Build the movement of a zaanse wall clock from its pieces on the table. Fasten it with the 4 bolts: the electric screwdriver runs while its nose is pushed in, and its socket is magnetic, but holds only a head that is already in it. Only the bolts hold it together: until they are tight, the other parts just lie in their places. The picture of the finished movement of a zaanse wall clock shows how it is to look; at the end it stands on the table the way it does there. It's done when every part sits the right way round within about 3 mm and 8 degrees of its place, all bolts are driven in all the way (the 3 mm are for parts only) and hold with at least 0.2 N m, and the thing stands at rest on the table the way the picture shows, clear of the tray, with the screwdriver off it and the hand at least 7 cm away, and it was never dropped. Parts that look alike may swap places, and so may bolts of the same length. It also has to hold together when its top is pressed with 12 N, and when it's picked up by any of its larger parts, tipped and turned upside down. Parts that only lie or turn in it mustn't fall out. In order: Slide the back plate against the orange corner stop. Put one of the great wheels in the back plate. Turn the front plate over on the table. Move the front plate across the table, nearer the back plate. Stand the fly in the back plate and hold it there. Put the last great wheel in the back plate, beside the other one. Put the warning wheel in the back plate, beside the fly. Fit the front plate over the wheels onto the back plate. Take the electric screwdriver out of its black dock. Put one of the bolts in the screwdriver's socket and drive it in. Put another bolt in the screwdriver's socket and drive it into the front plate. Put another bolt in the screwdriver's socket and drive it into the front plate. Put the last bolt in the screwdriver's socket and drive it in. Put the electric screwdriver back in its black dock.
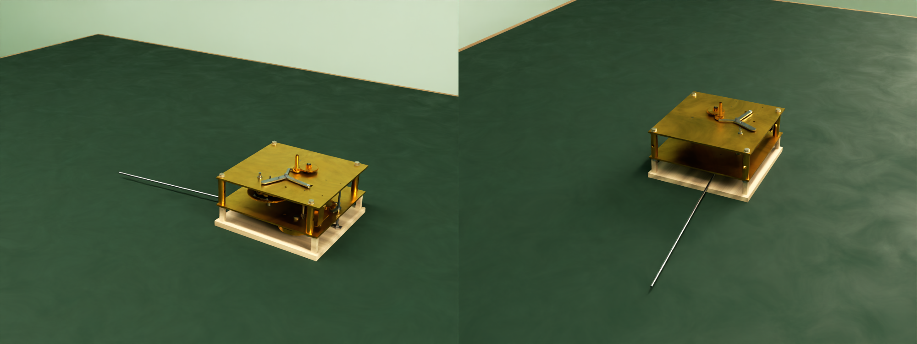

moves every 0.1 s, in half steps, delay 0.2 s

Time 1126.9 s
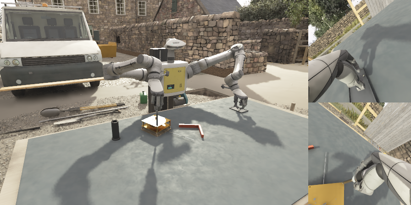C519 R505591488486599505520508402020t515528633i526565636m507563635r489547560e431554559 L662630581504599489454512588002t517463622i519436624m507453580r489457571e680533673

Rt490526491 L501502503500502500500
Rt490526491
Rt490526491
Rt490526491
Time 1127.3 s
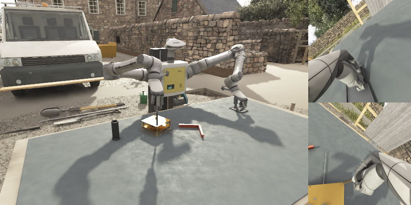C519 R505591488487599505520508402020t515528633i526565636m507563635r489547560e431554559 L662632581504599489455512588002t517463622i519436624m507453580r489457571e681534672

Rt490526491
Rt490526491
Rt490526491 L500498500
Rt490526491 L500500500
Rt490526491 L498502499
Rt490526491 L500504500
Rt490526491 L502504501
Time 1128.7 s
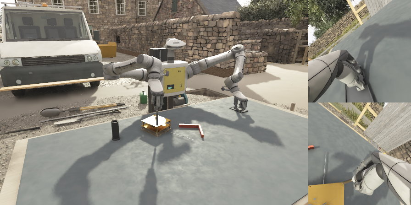C519 R505591488487599505520508402020t515528633i526565636m507563635r489547560e431554559 L662633580504599489455512589002t518462622i519436624m507453580r489457571e681534671

Rt490526491i495484494
Rt490526491i495485494 Li500501500
Rt490526491 Lt500497501i500504500
Rt490526491i496483493 Lt500496501i500505500
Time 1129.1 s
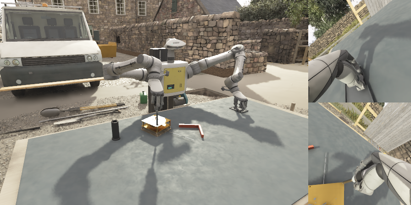C519 R505591488487599505520508402019t515528633i528564635m507563635r489547560e431554559 L662633580504599489455512589002t518462622i519435624m507453580r489457571e681534671

Rt490526491 Li501505500
Rt490526491 Lt501495500i501505500
Rt490526491 Lt501495500i501505500
Rt490526491 L501502503t500499500i500501500
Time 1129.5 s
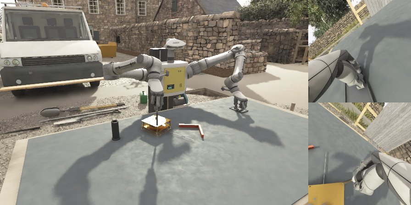C519 R505591488487599505520508402019t515528633i527564636m507563635r489547560e431554559 L662633580504599489455512589000t518459622i519439624m507453580r489457571e681534671

Rt490526491 Lt500496498i500504498m500500499r500500499
Rt490526491 Lt501493497i501507496m500500496r500500497
Rt490526491 Lt501493497
Rt490526491 Lt500493498i501506498m500500496r500500497
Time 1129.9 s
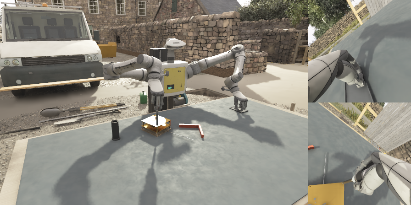C519 R505591488487599505520508402019t515528633i527564636m507563635r489547560e431554559 L662633580504599489455512589000t519456622i520442623m507453580r489457571e681534671

Rt490526491 Lt501494498m500500497r500500497
Rt491526491 Lm500500497r500500497
Rt491526491 Lm500500497r500500497
Rt491526491 Lm500500497r500499497
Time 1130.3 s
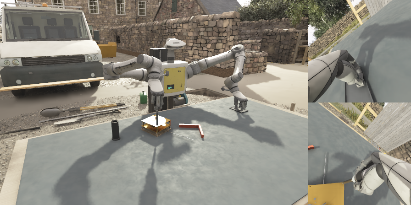C519 R505591488487599505520508402019t515528633i527564636m507563635r489547560e431554559 L662633580504599489455512589000t519455622i520444623m507453575r489457567e681534671

Rt491526491 L501500503m500500497r500499497
Rt491526491 L501496503m500500497r500499497
Rt491526491 L501492503t501493497m500499497
Rt491526491 L501486503t501493497r500499498
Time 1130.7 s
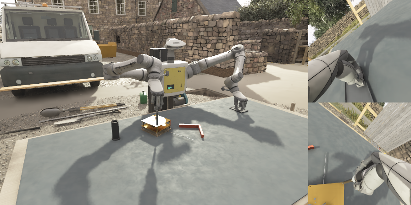C519 R505591488487599505520508402019t515528633i527564636m507563635r489547560e431554559 L662633580504599489455512589000t519455622i520444623m507453571r489456563e681534671

Rt491526491 L501484503t501493497m500499499
Rt491526491 L501482503t501493497r500498499
Rt491526491 L500480500t501493497
Rt491526491 L499480502t501493497
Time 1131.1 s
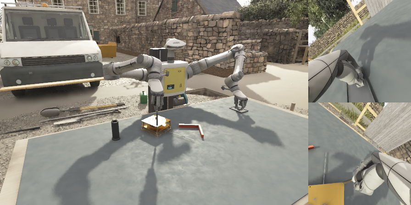C519 R505591488487599505520508402019t515528633i527564636m507563635r489547560e431554559 L662631581504599489455512589000t519455622i520444623m507452568r489455561e681533672

Rt491526491 L501482503500496500500t501493497
Rt491526491 L501482503500490500500t501493497
Rt491526491 L503486499500476500500t501493497
Rt491526491 L504492501501462503500t501493497e490490462
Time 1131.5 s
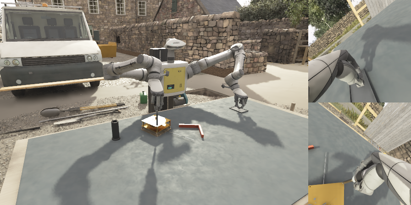C519 R505591488487599505520508402019t515528633i527564636m507563635r489547560e431554559 L662628581504599489454512588000t519455622i520444623m507452568r489454560e680532674

Rt491526491 L504496501502452504500t501493497
Rt491526491 L506496499502450501500t501493497
Rt491526491 L503498499502448501500t501493497
Rt491526491 L504498501503448502500t501493497
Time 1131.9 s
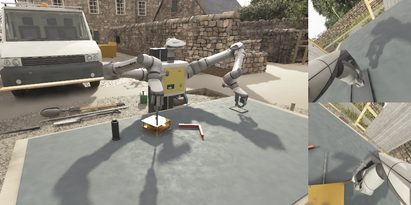C519 R505591488487599505520508402019t515528633i527564636m507563635r489547560e431554559 L663626581505599490434510574000t519455622i520444623m507452568r489453560e678530668

Rt491526491 L504498501503450502500t501493497
Rt491526491 L506498502503450502500t501493497e480498448
Rt491526491 L507496500501448503500t501493497
Rt491526491 L507496500501448503500t501493497
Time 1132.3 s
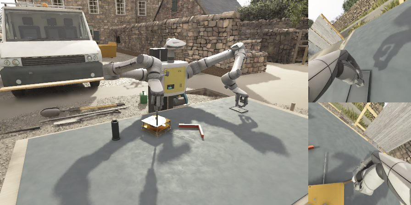C519 R505591488486599505520508402019t515528633i527564636m507563635r489547560e431554559 L664625582506600494411508545000t519455622i520444623m507452568r489453560e676530658

Rt491526491 L506496502503450502500t501493497
Rt491526491 L506498502502450504500t501493497
Rt491526491 L504498501499450502500t501493497
Rt491526491 L506500502499450502500t501493497
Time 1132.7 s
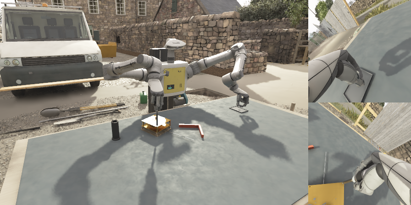C519 R505591488487599505520508402019t515528633i527564636m507563635r489547560e431554559 L666625583505600497401505509000t519455622i520444623m507452568r489453560e672530649

Rt491526491 L506498502498450503500t501493497
Rt491526491 L506498502498450503500t501493497
Rt491526491 L506500502501450503500t501493497e490512472
Rt491526491 L506500502499450504500t501493497
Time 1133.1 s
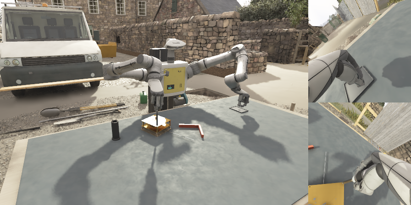C519 R505591488487599505520508402019t515528633i527564636m507563635r489547560e431554559 L666625583504600498404503472000t519455622i520444623m507452568r489453560e671533644

Rt491526491 L506498502498450503500t501493497
Rt491526491 L507498504498450503500t501494497
Rt491526491 L507498504498452503500
Rt491526491 L505498503498452503500
